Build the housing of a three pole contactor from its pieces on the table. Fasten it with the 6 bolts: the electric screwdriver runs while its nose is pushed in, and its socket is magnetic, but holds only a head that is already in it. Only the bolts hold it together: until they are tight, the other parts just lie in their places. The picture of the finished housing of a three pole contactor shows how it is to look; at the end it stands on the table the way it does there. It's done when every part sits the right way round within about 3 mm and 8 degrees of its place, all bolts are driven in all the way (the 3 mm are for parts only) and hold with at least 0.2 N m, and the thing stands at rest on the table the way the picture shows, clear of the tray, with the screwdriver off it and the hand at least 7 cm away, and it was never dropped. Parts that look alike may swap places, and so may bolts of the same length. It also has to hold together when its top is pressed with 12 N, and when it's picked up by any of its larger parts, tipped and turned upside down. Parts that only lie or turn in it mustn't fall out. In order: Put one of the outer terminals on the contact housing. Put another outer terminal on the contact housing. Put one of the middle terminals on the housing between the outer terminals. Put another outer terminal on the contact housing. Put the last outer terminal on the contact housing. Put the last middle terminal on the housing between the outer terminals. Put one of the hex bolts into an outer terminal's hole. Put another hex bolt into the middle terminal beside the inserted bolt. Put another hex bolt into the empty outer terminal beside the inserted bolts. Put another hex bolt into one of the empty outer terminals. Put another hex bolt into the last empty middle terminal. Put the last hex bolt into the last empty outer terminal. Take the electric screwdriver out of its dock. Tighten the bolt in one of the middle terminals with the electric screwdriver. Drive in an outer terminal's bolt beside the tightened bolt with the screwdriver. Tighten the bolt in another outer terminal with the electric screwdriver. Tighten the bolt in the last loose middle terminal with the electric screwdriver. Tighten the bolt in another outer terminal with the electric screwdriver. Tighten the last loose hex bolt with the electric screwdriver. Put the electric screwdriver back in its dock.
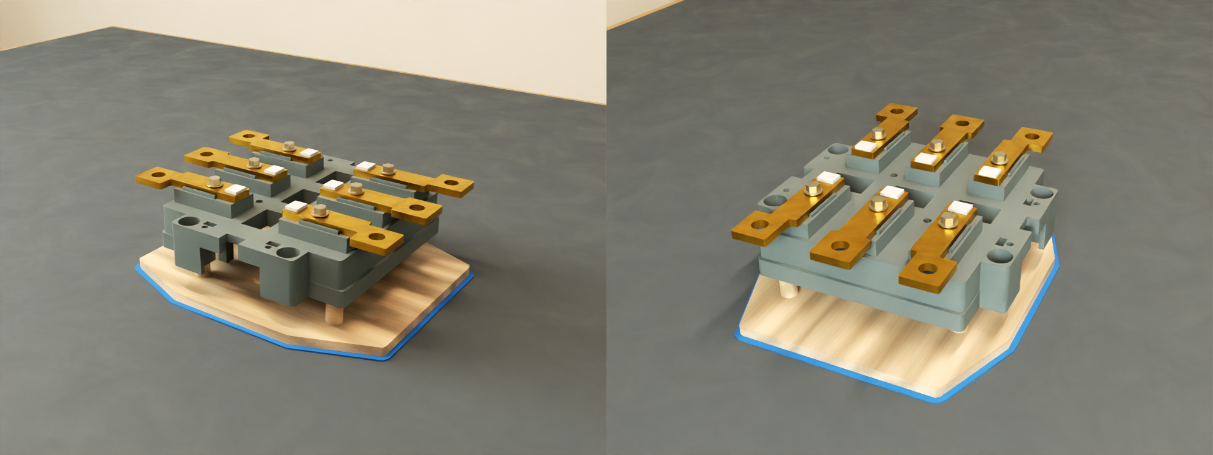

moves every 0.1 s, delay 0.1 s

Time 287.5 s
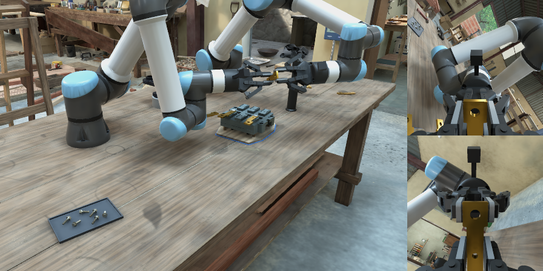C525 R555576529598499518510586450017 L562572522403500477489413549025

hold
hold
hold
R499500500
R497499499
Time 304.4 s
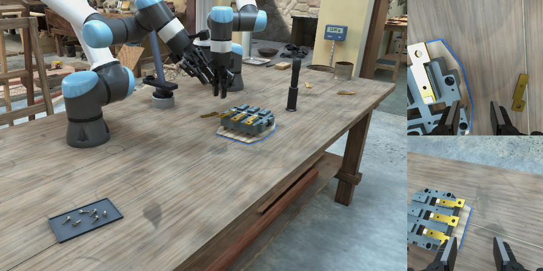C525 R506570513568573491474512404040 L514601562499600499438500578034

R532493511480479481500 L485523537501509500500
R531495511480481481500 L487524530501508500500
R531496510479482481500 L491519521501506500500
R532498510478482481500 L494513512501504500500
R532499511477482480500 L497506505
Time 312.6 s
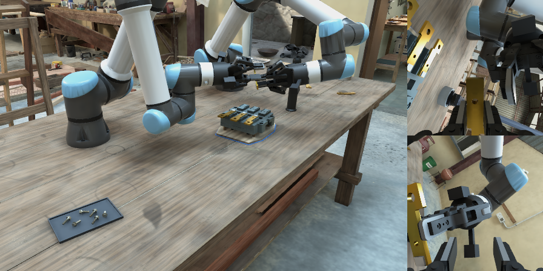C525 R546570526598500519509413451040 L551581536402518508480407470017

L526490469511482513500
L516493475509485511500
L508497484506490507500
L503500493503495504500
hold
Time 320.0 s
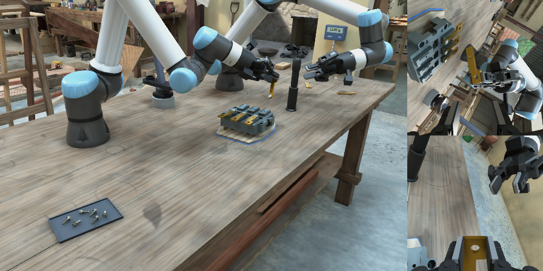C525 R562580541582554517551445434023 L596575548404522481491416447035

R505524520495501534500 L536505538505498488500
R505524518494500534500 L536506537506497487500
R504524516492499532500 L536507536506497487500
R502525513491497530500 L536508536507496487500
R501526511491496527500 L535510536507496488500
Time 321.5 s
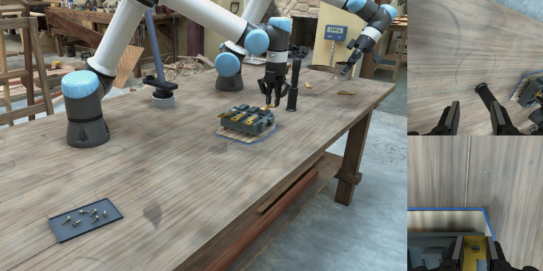C525 R566607555501600500581500441023 L655591611449583479471460413035

L530514541510489487500
L530514543510488487500
L528514541510488487500
L527516543510487487500
L524518542510486487500
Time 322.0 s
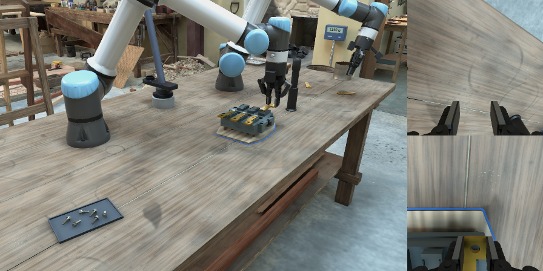C525 R566607555501600500581499441023 L670598631471594484483479404035

L522522542510485486500
L517522536510486487500
L513521531509487489500
L509517521506491491500
L505512512504494494500
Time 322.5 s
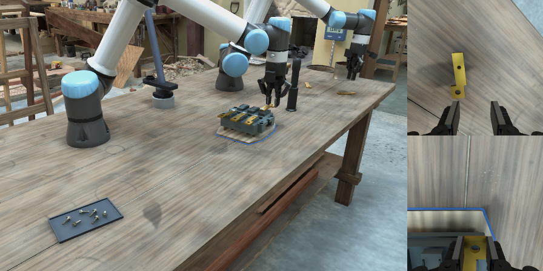C525 R566607555501600500581499441023 L682610652496600497507497400035

L502506505
hold
hold
hold
hold
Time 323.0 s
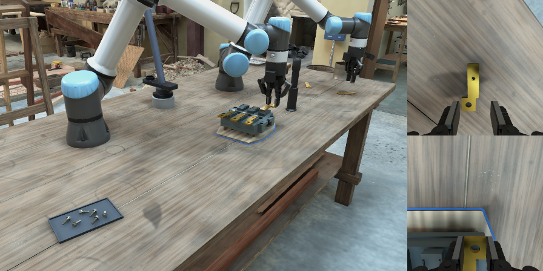C525 R566607555501600500581499441023 L683612654500600499511499401035

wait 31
R500501501
R500503501
R500504501
R499503500
R499503500
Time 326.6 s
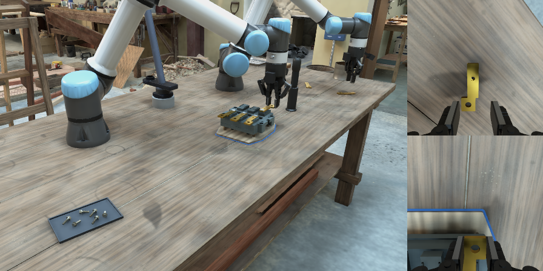C525 R566609555501600500581499441023 L683612654500600499511499401035

R500503500
R501503500
R500502500501500500500
hold
hold
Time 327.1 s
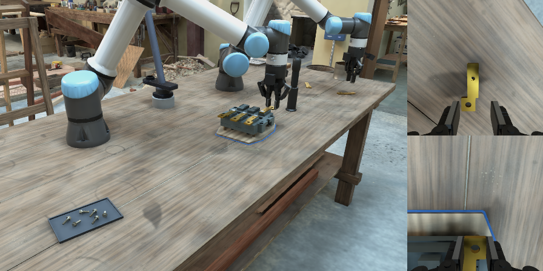C525 R566610555501600500581500441023 L683612654500600499511499401035

hold
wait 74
R500500500500500500514
R500500500500500500511 L500504500
L501510501
R500499500 L501519501
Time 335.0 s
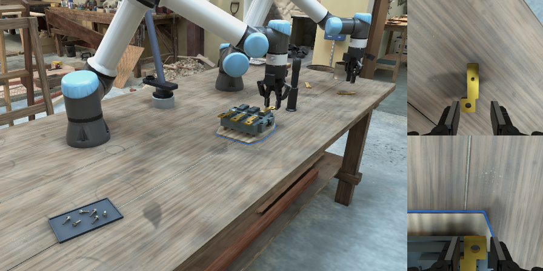C525 R566610555501600501581500441034 L683614654499600499511499401035

R500496500 L501526502
R500489500500500499500 L500527502
R500481499501501498506 L500523502
R499474498503504492500 L500517501
R498473495507508485500 L500512500
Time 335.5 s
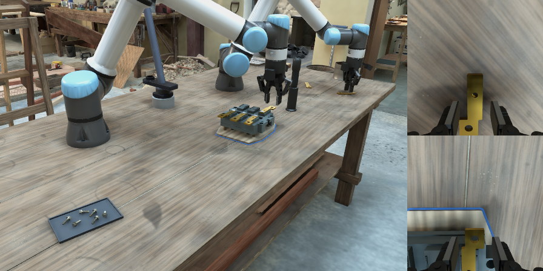C525 R566604555504600502580498440041 L683626655499600499511499401035

R496473492510511478500 L501505500
R493474488511512474500 L500503501500500500474
R491473486511512471500
R490475485511510471500
R489476484511509470500
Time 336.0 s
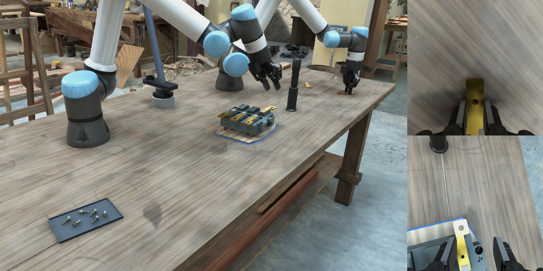C525 R563589549548587513561478424040 L683628656499600499511499401017

R488477481510507469500 L500501499
R487478480508505470500
R487479479507504470500
R486481479505502470500
R485483478503500471500
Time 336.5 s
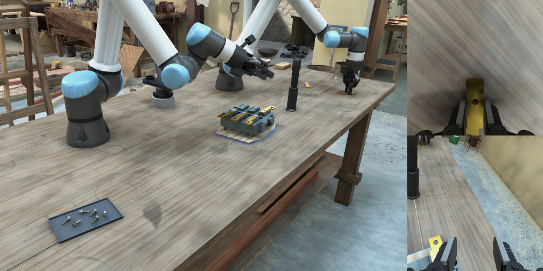C525 R554575538590541516533461414040 L683628655499600499511499401017

R484486477501499472500
R484491477500498473500
R487497481499497478500
R492502488499498485500
R497503494499498491500
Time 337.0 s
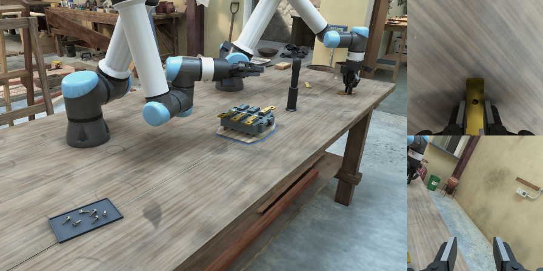C525 R546571528598503518517450415040 L683628655499600499511499401017

R500502497
hold
hold
hold
hold
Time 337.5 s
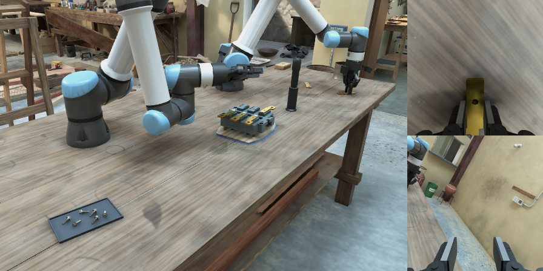C525 R546571528598499519516449415040 L683628655499600499511499401017

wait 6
L500498500
L500493500
L499484497499502501500
L496475491497504504500
L491468482495506507500
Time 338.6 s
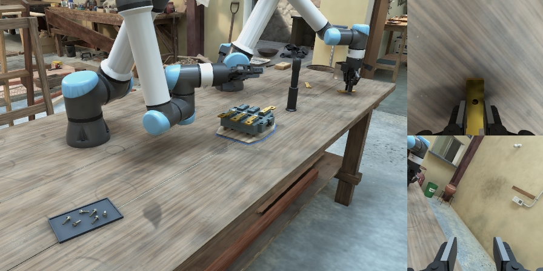C525 R546571528598499519516449415040 L682621654497600497508498400017

L485466473493509510500
L481467467492510512500
L478471464491510513500
L476475462491510513500
L473476460491510514500
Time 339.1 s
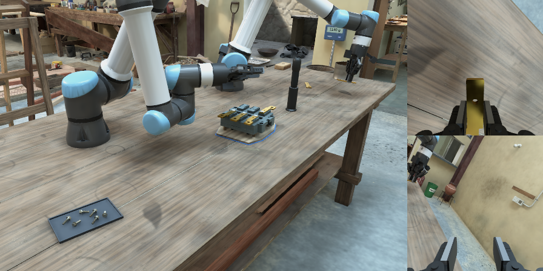C525 R546571528598499519516449415040 L671605637476596486492484402017

L472480460492509514500
L470482459492508513500
L469484460492507513500
L467485459492507514500
L467487460492507514500
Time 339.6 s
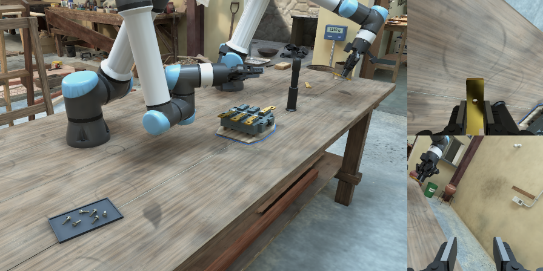C525 R546571528598499519516449415040 L657596618455587480484470406017

L467487461493507514500
L467487461493506514500
L466489461494505513500
L466491461494505513500
L466490460494505514500
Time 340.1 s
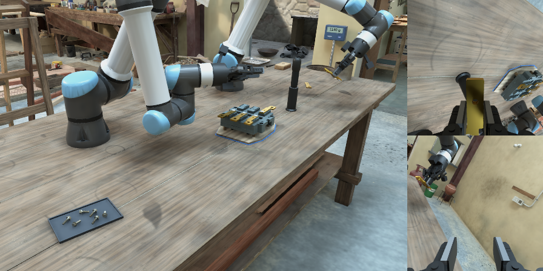C525 R546571528598499519516449415040 L637589595432570478482455413017

L466490460495504514500
L467491462496503514500
L466492461496503514500
L466492460496503514500
L467493460497503513500
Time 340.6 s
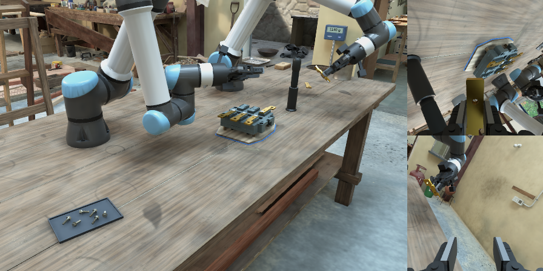C525 R546571528598499519516449415040 L618584574416550479488445417017

L465494460497502513500
L465494461498501513500
L465494461499501513500
L464495461499501513500
L464496462499500512500
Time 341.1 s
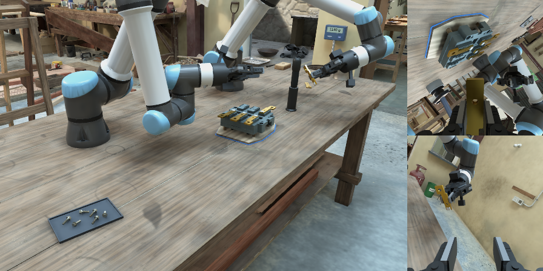C525 R546571528598499519516449415040 L599581554406529481498442419017

L463496462500500512500
L463495464501500512500
L462496465502499511500
L461497465502499511500
L461498467502499510500
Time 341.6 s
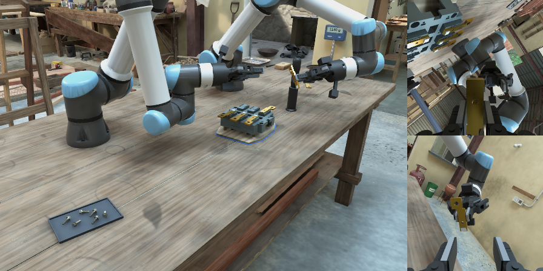C525 R546571528598499519516449415040 L580578536403513482508444417017

L461498470503499510500
L465498476503498508500
L475499484502498506500
L485500491501499503500
R500500500 L493501495501500502500
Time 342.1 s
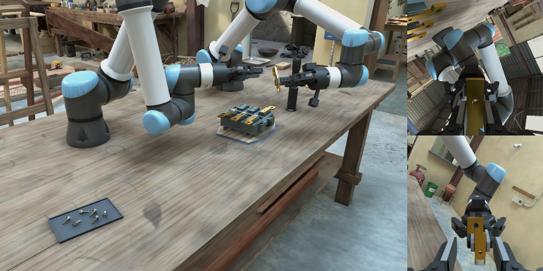C525 R546571527598499519516449415040 L562577524402500480517450415017

hold
hold
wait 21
R503500501
R508499501501499499500
R515499502501498499500
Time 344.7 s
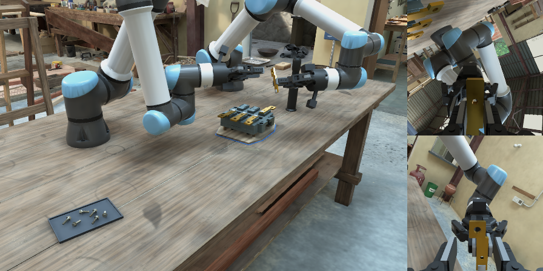C525 R546571528598499519516449415040 L562578523402500480517451415017

R520499503501498499500
R519499503501498499500
R514499502
R509500501
R504500501
